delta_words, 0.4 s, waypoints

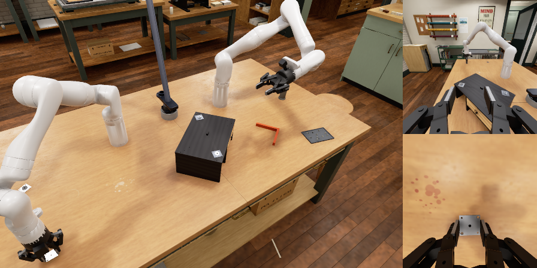R -510 908 388, 0 100 0, 78 0 62, 36. L 288 582 965, -83 18 -53, -54 0 84, 52. Camera 932, 1 66 75, 100 -2 0

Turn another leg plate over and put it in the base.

R up 30 ccw 1 close 36 L left 30 down 10 near 10 tipaway 0 close 4
